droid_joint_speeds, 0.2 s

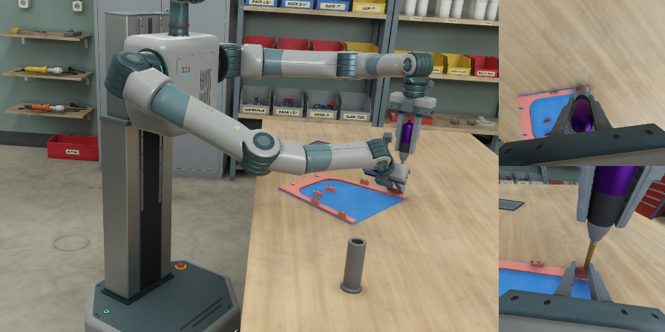R joints 66 -8 -67 47 -89 52 -49, 710 300 27, 5 79 -61, 100 -6 0, 28. L joints 90 37 -80 75 -93 101 -56, 718 302 160, 0 1 -100, 100 -6 0, 34. Torso joints 600. Base. Camera 1167 -1331 632, -50 80 -33, 84 54 6

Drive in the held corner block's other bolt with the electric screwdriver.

[0.00, 0.00, 0.00, 0.00, 0.00, 0.00, 0.00, 1.00, -0.01, 0.00, 0.00, 0.00, 0.00, -0.01, 0.00, 1.00, 0.000, 0.000, 0.000, 0.00]
